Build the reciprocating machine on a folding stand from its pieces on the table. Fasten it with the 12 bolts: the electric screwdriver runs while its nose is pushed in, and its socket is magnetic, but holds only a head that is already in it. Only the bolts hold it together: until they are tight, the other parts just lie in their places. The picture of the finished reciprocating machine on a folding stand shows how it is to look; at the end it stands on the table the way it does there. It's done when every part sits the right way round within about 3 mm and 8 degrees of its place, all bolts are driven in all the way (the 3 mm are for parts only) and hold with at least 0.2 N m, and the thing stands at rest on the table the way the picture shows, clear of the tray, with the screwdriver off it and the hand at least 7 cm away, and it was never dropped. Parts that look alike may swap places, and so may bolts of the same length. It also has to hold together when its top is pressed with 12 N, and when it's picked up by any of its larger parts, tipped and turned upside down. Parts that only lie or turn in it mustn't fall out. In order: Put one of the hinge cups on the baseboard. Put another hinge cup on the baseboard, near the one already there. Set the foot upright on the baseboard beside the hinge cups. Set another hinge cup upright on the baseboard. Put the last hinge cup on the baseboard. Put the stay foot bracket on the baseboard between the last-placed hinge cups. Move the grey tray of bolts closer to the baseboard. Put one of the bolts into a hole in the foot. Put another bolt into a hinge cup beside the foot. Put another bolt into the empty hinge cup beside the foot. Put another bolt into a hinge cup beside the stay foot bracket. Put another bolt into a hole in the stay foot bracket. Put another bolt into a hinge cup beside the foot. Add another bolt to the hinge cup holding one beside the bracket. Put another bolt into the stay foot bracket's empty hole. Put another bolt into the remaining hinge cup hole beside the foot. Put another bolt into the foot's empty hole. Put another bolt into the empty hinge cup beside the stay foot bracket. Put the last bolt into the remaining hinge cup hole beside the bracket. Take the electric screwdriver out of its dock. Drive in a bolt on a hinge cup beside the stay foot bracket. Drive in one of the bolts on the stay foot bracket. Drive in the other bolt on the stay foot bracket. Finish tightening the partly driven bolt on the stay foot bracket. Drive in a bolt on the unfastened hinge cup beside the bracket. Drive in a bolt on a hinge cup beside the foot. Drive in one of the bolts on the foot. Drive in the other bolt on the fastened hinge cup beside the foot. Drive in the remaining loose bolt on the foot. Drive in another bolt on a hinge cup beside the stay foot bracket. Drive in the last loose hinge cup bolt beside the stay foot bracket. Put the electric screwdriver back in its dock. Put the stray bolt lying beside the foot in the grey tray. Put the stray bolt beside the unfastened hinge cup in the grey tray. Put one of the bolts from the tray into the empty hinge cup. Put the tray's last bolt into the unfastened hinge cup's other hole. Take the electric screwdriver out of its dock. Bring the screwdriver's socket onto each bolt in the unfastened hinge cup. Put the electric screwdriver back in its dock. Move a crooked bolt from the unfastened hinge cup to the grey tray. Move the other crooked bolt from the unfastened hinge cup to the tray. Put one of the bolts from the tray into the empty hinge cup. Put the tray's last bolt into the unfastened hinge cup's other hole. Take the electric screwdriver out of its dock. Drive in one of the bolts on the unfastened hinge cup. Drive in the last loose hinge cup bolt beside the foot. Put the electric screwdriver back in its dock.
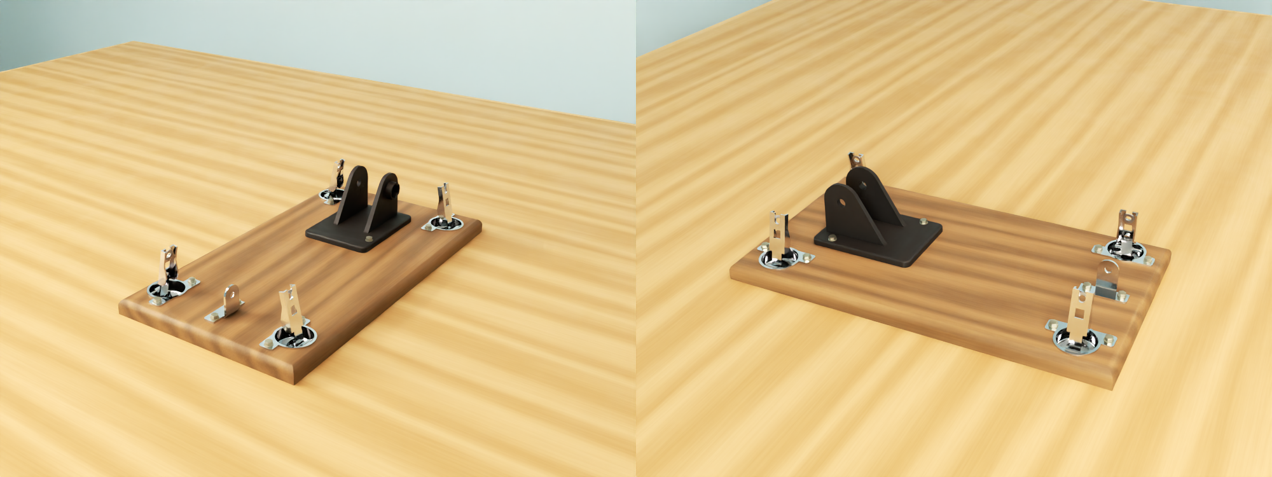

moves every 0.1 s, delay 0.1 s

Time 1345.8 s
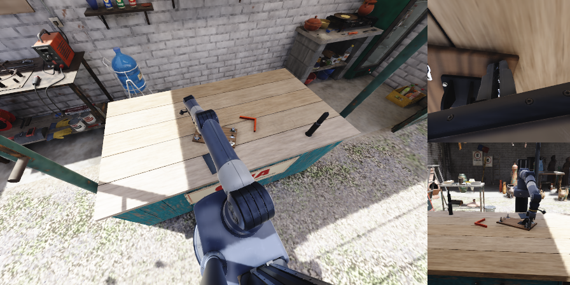C556 R474707430515599504474500597006e496617354

R501499499
hold
hold
hold
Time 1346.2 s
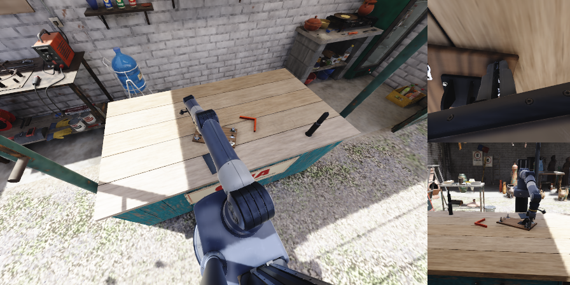C556 R474707430515599504474500597006e496617354

hold
hold
hold
hold
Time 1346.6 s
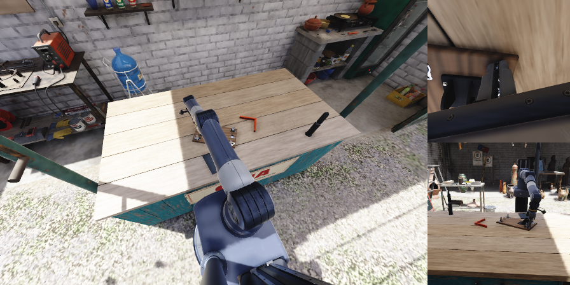C556 R474707430515599504474500597006e496617354

hold
hold
hold
hold
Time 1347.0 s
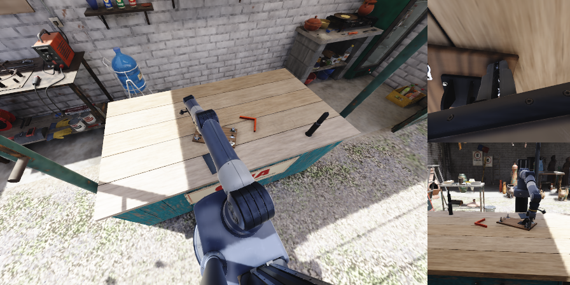C556 R474707430515599504474500597006e496617354

hold
hold
hold
hold
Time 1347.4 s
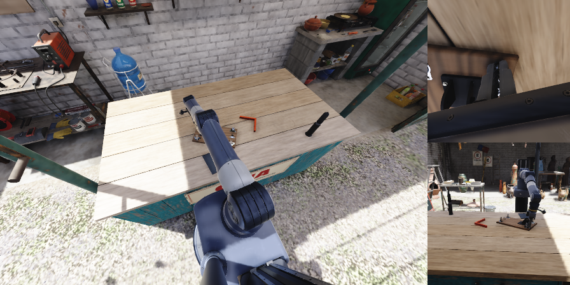C556 R474707430515599504474500597006e496617354

hold
hold
hold
hold
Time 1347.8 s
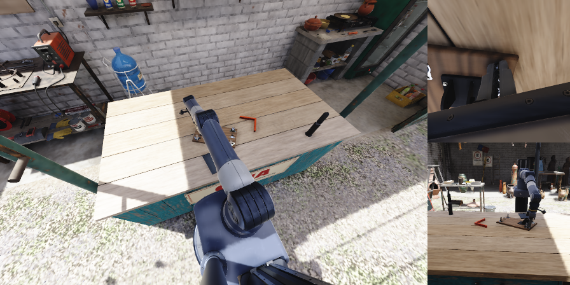C556 R474707430515599504474500597006e496617354

hold
hold
hold
hold
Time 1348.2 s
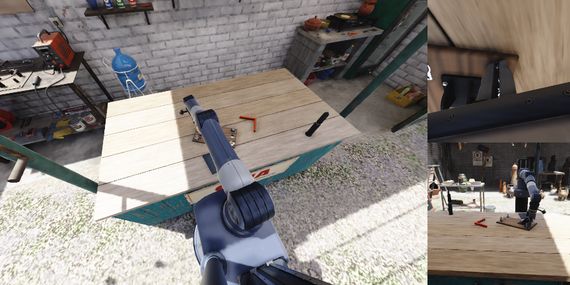C556 R474707430515599504474500597006e496617354

hold
hold
hold
hold
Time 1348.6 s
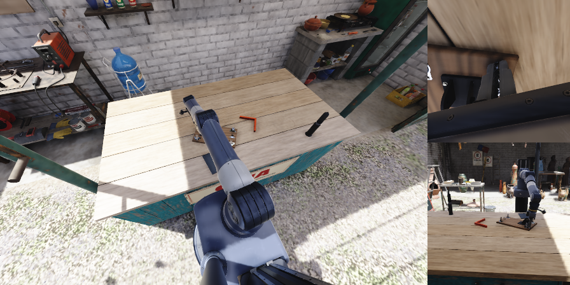C556 R474707430515599504474500597006e496617354

R501498499
R501496499
R501495499
R501495499
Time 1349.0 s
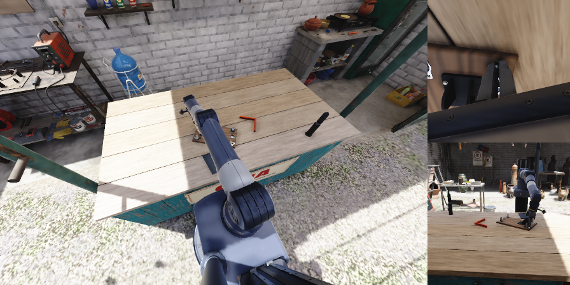C556 R474706430515599504474500597006e496616354

R501491498
R501486496
R502481492500498500500
R504480486498495500500
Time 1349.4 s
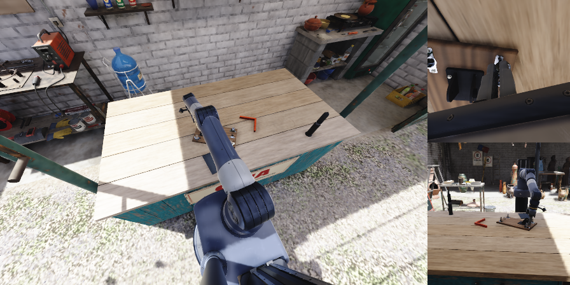C556 R474702429515599504474500597006e496612354

R506483482495491500500
R506487480494487500500
R506490480493484500500
R505492481492483500500
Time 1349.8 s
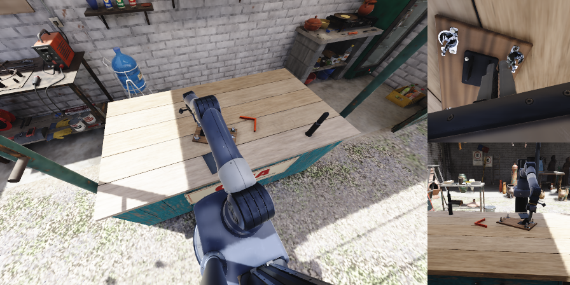C556 R476695421515599500459506591006e496597353

R505494481491483499500
R505495482492484499500
R505496482492484500500
R505496483492483500500
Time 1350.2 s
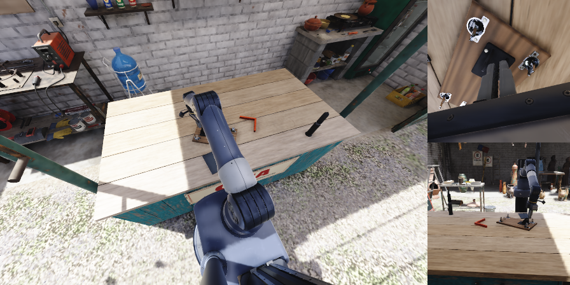C556 R478693413516598492438517576006e497592351

R505497484492483500500
R505498484492484500500
R505498484492484499500
R505498485492483499500
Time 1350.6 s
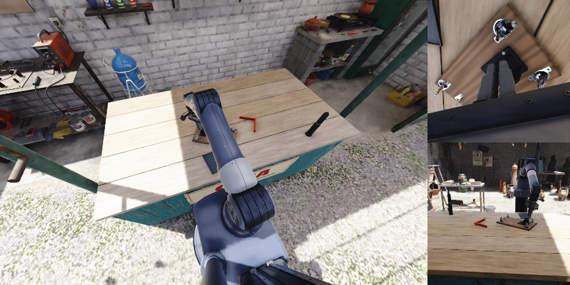C556 R480692407520597484421525556006e497589350

R505498485492483500500
R505499484492484500500
R505499484492484499500
R505499485493484499500
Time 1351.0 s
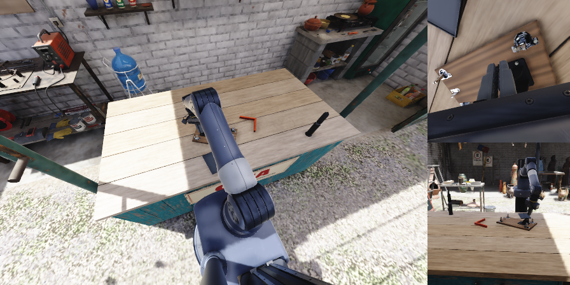C556 R482692400525594478410531531006e496587349

R506499485493483500500
R506500485492483500500
R505501485492484500500
R505501486492484500500
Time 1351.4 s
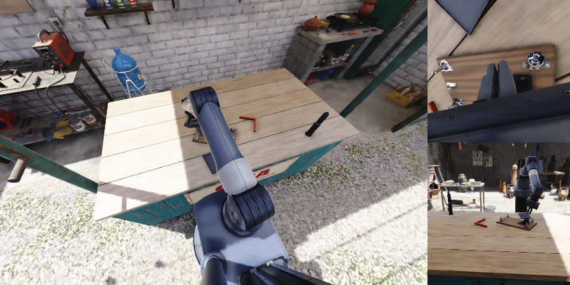C556 R484692394531592475406533503006e494586348

R505501485492483499500
R504501486493484499500
R505501486492484500500
R505501487492484500500
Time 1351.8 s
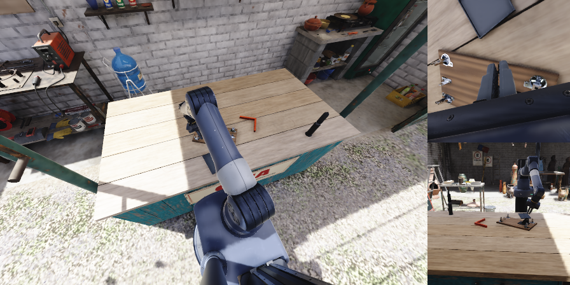C556 R486693388538588473409532476006e492585347

R505502486493483500500
R505502485493483500500
R505502485492484499500
R505503486492484499500
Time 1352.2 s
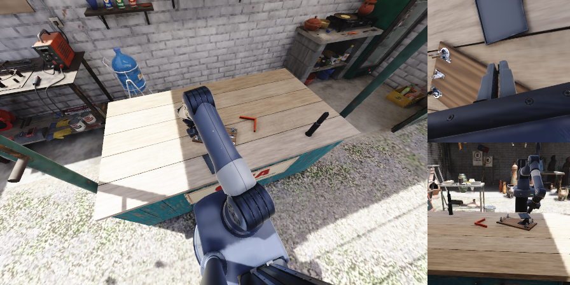C556 R488694381545585474418528450006e490583345

R505504486492483500500
R505503486493483500500
R505504485492483500500
R505504486492484499500
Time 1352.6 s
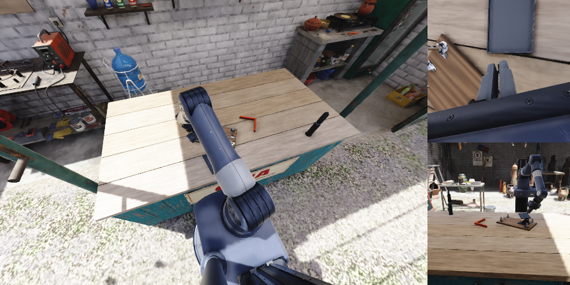C556 R490696375552582476434521428006e488583343

R505505486492484500500
R504506486493484500500
R505507485493483500500
R505508485492483500500
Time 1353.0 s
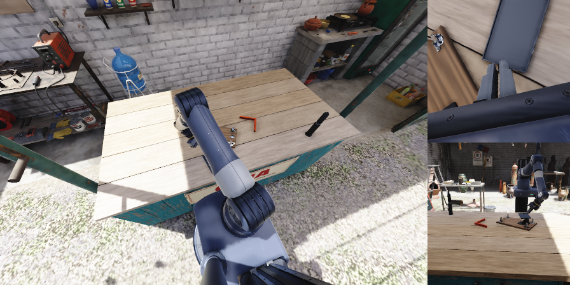C556 R491699370558579481454512412006e485582341

R505509485493485500500
R505511486494486500500
R505514486495489500500
R504516487496492500500
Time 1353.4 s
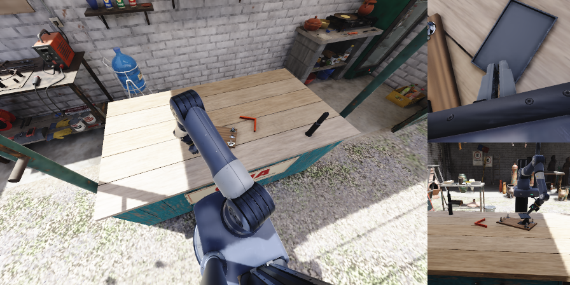C556 R493703363562577486476502403006e481583339

R502515492
R502513496500499500500
R502508498
R501503499
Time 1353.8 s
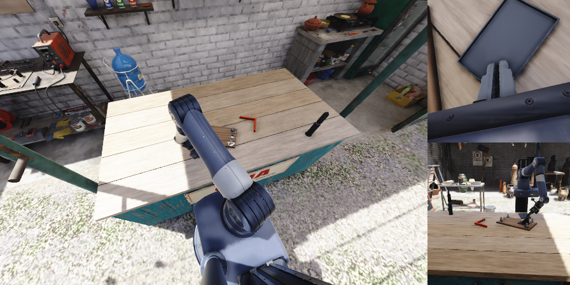C556 R494710360563577487481500402006e479587340

hold
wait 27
R501499499500500500507
hold
hold
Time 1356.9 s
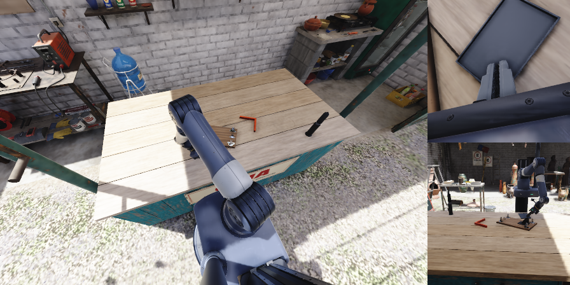C556 R494710360563577487480500402008e479588340

hold
hold
R501498500
R501495500
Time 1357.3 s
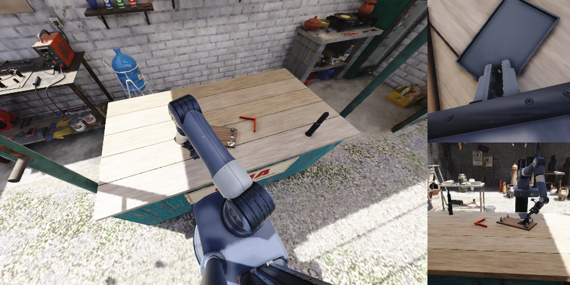C556 R494710360563577487480500402013e479588340

R501493499
R501491499
R501488500
R501484500
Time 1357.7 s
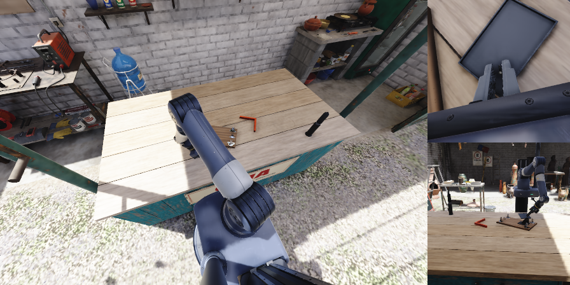C556 R494708360563577487481500402013e479586339

R501479501
R500473506
R499466513500499502500
R498464521500499504500
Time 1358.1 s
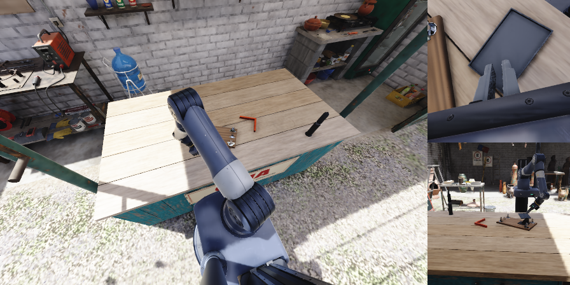C556 R494699362563577488481500402013e481579337

R497466530501499507500
R495471538502499511509
R494476543502499513500
R494482546502498515500
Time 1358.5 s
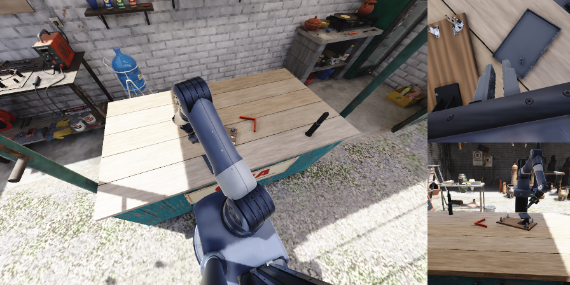C556 R492684375554583490482499402019e489569336

R494488549503498516500
R494494552504498517500
R493500550503498517500
R493505551503498518500
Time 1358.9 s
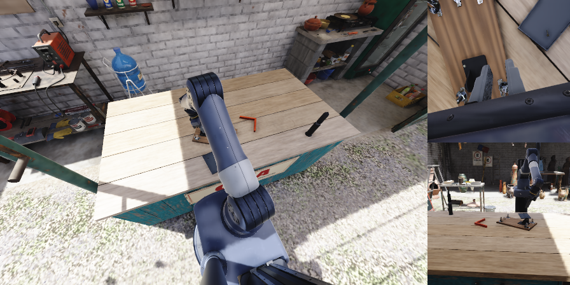C556 R489679396533594494485499401022e497569341

R493512550503498517500
R494519544503499515500
R495525536503499512500
R496528528502499509500
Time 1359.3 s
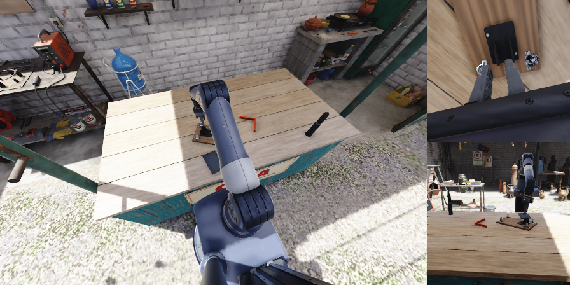C556 R485684417509600498488499401022e504581350

R497529518501499505500
R499526509501500502500
R499520503
R500512500
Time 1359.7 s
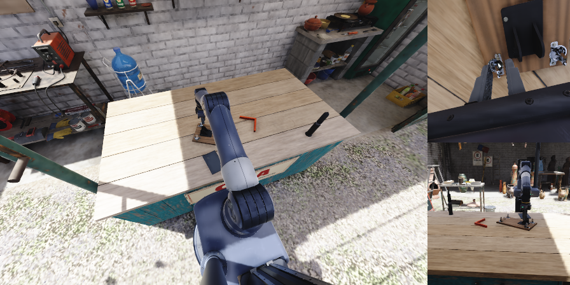C556 R484696426501600499489499401022e505596355

hold
hold
hold
hold
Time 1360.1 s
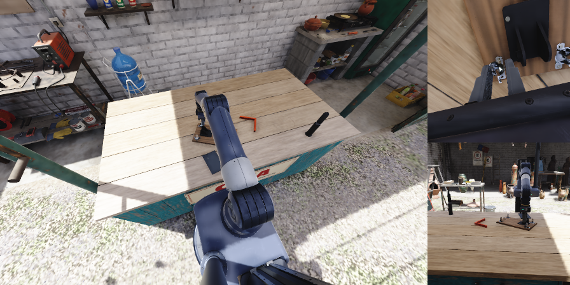C556 R484699427501600500489500401022e505599356

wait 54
R500503500500501500496
R500511500500503500500
R500515500500504501496
R501514500500503501500
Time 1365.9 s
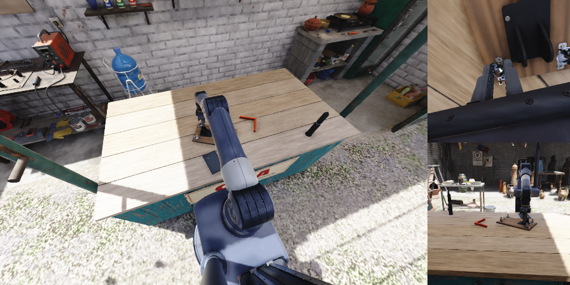C556 R484701427501600499487500401018e505601356

R501512499500503500500
R500510499
R500507499501502500500
R501504500
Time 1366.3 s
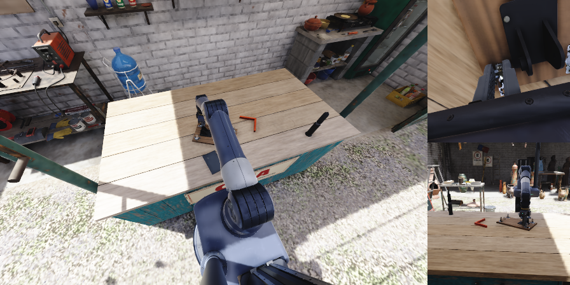C556 R484707427500600499483499402015e505606357

R501501500500501500503
hold
R500499499500500500496
hold
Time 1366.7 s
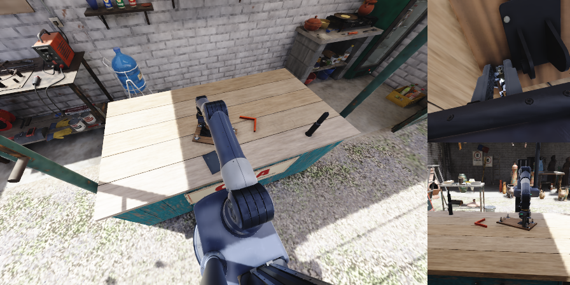C556 R484708427500600500481500402018e505607357

R500499499500500500496
hold
R501500499500500500497
hold
